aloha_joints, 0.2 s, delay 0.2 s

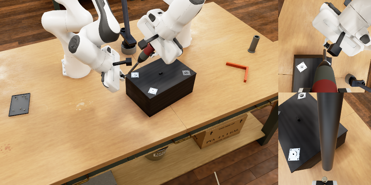R joints -21 -13 27 151 63 51 -102, 473 -233 234, 8 63 -78, 90 -39 -22, 2. L joints 16 35 32 66 14 84 -28, 557 -144 414, -36 -37 -86, -85 -25 46, 36. Camera 1279 -528 998, -64 30 -71, 43 91 0
[0.279, 0.605, 0.564, 1.152, 0.240, 1.469, -0.484, 0.44, -0.365, -0.234, 0.477, 2.632, 1.097, 0.896, -1.782, 0.03]

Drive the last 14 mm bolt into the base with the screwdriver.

[0.278, 0.598, 0.566, 1.169, 0.243, 1.455, -0.487, 0.00, -0.365, -0.234, 0.477, 2.632, 1.097, 0.896, -1.781, 0.04]
